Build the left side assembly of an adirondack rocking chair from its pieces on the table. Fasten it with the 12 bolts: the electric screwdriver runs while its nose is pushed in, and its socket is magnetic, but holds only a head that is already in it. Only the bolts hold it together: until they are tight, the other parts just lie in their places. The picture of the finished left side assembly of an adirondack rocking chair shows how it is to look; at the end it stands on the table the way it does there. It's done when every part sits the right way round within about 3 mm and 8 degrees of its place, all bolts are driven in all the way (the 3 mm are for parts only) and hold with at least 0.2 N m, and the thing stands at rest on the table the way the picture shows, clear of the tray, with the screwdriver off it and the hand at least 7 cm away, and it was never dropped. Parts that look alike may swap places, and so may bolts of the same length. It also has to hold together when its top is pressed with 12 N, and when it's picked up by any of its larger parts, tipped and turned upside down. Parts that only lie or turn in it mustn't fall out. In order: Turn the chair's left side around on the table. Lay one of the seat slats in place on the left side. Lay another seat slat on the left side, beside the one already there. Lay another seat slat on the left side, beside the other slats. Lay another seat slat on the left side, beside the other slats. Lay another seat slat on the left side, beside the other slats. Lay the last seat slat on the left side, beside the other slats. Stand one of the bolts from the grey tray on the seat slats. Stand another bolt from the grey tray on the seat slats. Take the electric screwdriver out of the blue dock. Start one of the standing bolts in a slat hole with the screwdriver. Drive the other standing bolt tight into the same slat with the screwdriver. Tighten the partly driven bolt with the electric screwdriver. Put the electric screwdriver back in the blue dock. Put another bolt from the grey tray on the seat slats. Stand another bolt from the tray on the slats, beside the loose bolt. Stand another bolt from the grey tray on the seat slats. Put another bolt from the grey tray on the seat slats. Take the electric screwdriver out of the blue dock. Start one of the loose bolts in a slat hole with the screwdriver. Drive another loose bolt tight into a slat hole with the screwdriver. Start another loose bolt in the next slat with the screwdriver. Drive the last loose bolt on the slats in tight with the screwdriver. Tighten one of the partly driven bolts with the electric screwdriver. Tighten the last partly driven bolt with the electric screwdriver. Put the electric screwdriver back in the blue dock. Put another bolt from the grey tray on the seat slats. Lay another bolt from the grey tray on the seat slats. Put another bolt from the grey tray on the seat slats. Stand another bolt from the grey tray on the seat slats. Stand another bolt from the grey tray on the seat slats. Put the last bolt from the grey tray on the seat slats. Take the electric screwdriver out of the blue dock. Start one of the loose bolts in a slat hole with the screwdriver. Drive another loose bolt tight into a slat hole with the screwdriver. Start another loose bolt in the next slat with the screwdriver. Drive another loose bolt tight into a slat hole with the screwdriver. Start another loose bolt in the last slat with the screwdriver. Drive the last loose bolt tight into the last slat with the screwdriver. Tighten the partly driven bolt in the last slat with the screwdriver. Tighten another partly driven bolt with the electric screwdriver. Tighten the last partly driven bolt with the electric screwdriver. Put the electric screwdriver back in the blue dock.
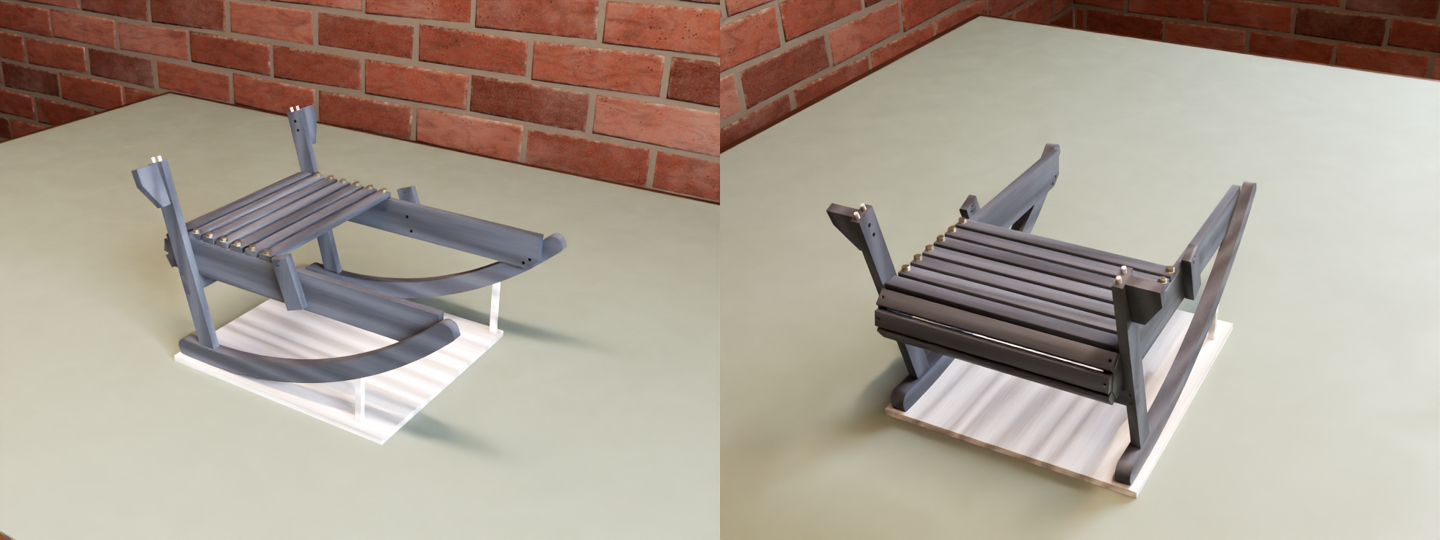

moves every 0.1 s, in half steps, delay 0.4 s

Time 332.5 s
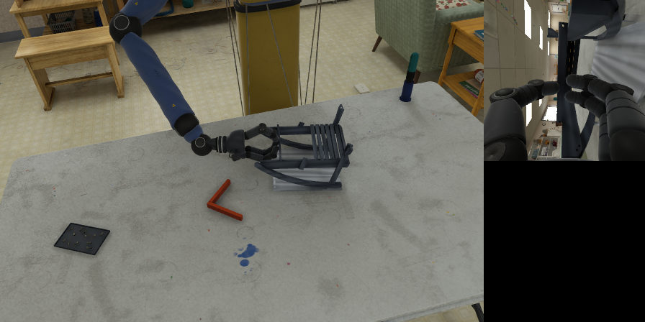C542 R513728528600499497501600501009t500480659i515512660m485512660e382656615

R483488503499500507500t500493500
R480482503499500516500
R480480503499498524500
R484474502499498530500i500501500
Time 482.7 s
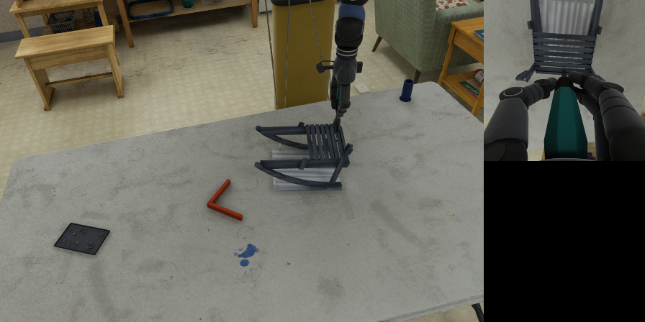C542 R564694528499600499503501600018t500476676i515516677m485518677e483559582

R502510504
R502506504
R502500504
R502500504
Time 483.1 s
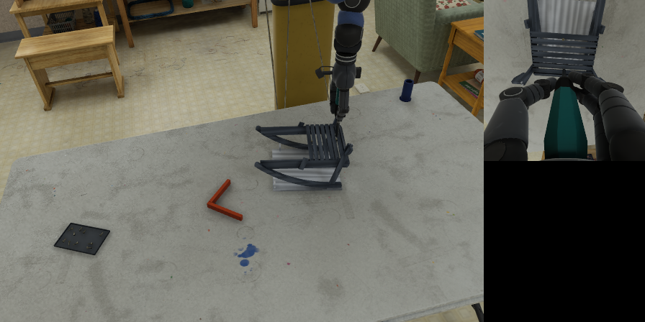C542 R563699528498600499503501600018t500476676i515516677m485518677e483562581

hold
R501498501
hold
hold
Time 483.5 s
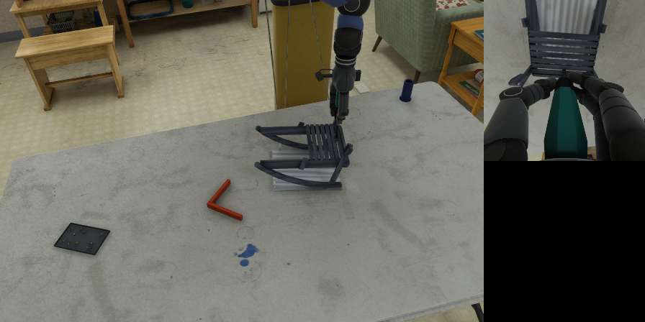C542 R563701528498600499503501600018t500476676i515516677m485518678e484563581

hold
hold
hold
hold
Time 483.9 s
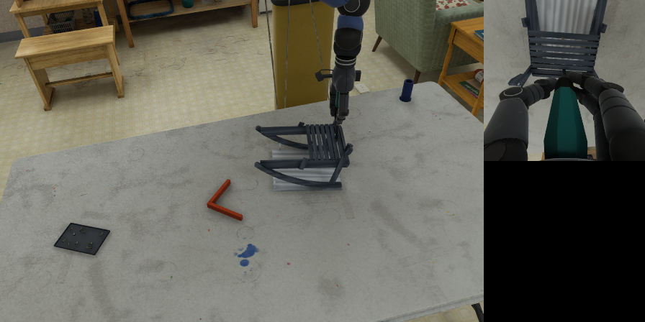C542 R563701528499600499503501600018t500476676i515516677m485518677e484563581

hold
hold
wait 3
R501496501
hold
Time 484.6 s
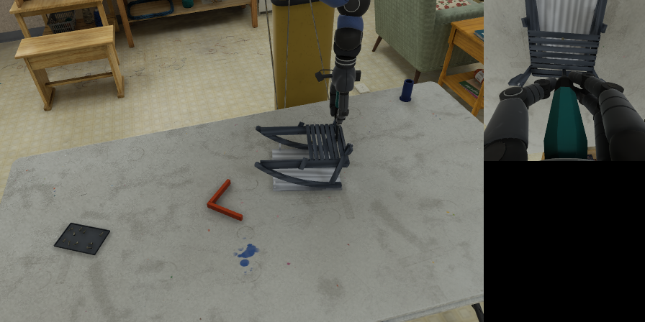C542 R563701528499600499503501600018t500476676i515516677m485518677e484564581

hold
R501496501
hold
R501496501
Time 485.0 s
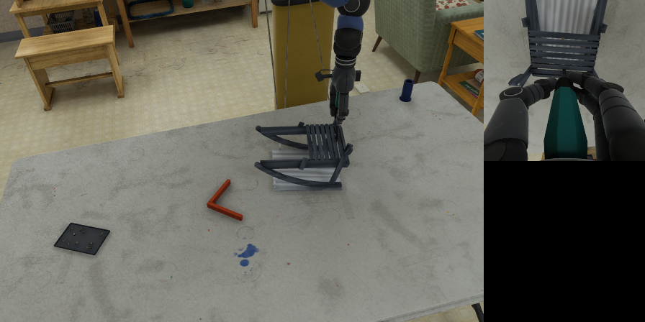C542 R563701528499600499503501600018t500476676i515516677m485518677e484564581

hold
hold
R503496503
hold
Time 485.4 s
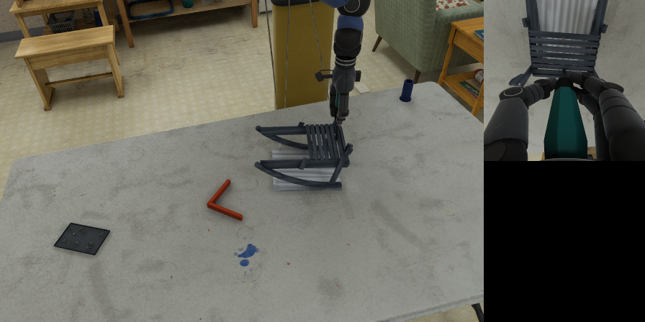C542 R563701527499600499503501600018t500476676i515516677m485518677e484564581

hold
R502496504
hold
hold
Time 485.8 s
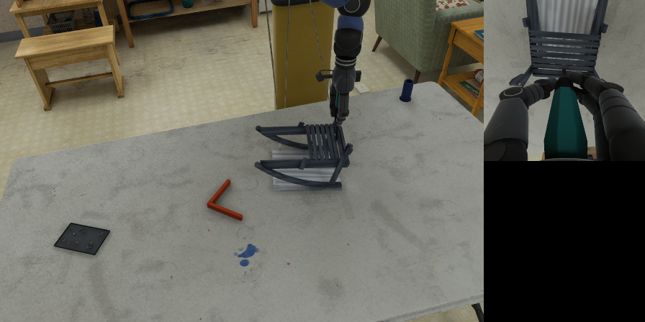C542 R563701527498600499503501600018t500476676i515516677m485518677e484564581

hold
hold
hold
hold
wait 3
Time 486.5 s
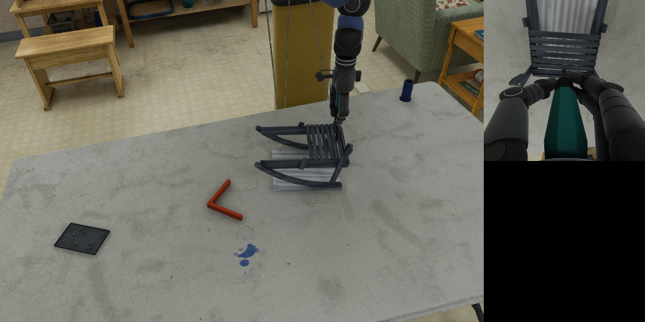C542 R563701527498600499503501600018t500476676i515516677m485518677e484564581

hold
R502498504
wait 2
R502498504501500499500
hold
R501498501
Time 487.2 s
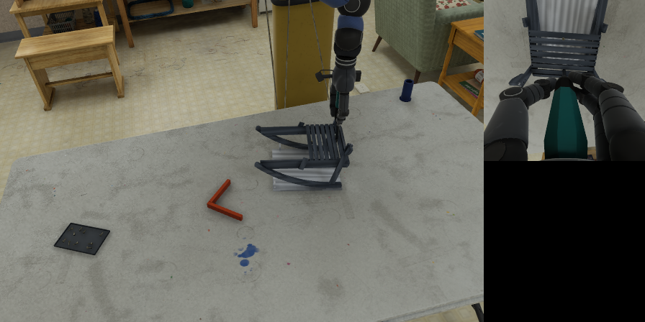C542 R563701528498600499503501600018t500476676i515516677m485518677e484564581

hold
R503496500
hold
R503496503
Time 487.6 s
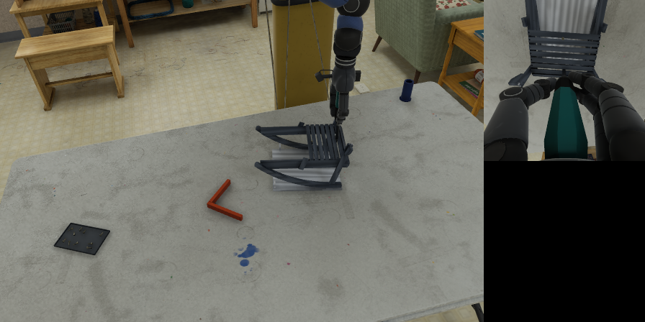C542 R563701528499600499503501600018t500476676i515516677m485518677e483564581

hold
hold
hold
hold
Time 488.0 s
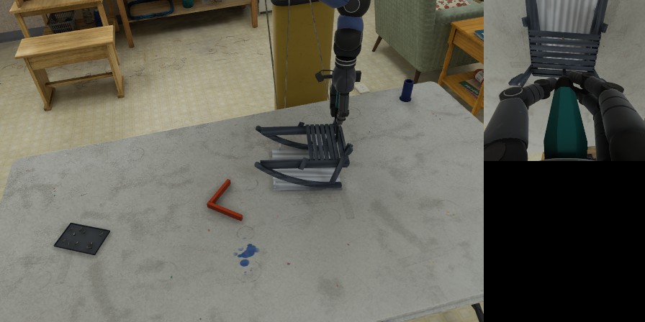C542 R563701527499600500503500600018t500476676i515516677m485518677e484564581

hold
hold
hold
hold
hold
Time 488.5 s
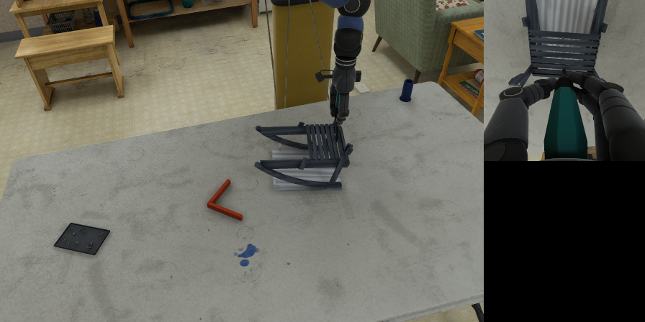C542 R563701527499600499503501600018t500476676i515516677m485518677e484564581

hold
hold
R502498504
R500498503
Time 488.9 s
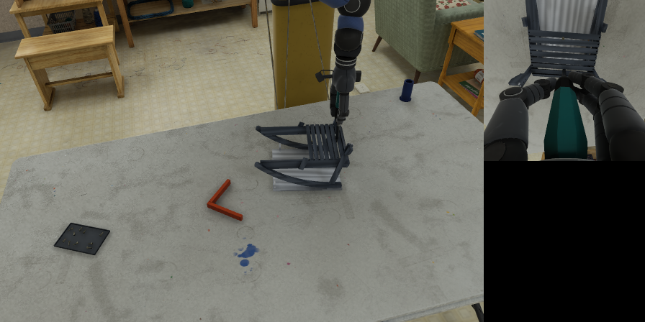C542 R564701527499600499503501600018t500476676i515516677m485518677e484564581

R500500503
R500502503
R500504503
R500506503
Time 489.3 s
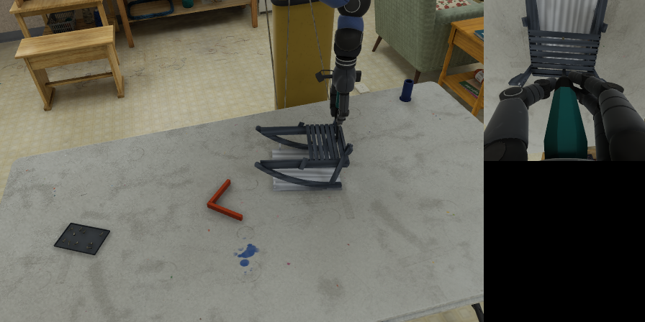C542 R564701527499600499503501600018t500476676i515516677m485518677e484564581

hold
hold
hold
hold
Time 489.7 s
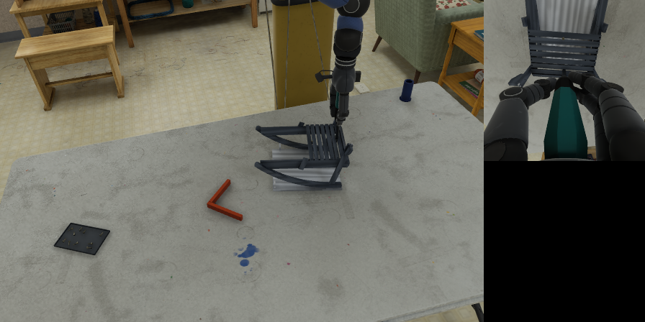C542 R563701527499600499503501600018t500476676i515516677m485518677e484564581

hold
hold
hold
hold
